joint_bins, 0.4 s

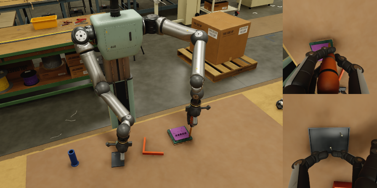R joints 26 -7 -17 53 56 -85 153, 550 -174 25, -9 -13 -99, -98 18 7, 6, tips 0 -13 128, 23 102 129, 0 11 130, -23 103 129. L joints 89 36 -122 76 -59 9 -66, 574 296 160, -4 -1 -100, 95 -31 -4, 24, tips 0 20 145, 23 5 141, 0 -23 147, -23 4 142. Torso joints 884. Base. Camera 1501 -323 1190, -77 25 -59, 34 94 -5

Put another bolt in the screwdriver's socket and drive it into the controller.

128 128 128 128 128 128 128 13 128 128 128 128 128 128 128 128 128 128 128 128 129 129 129 130 127 128 129 19 128 127 128 128 129 128 128 128 128 128 128 128 128 128 128 128
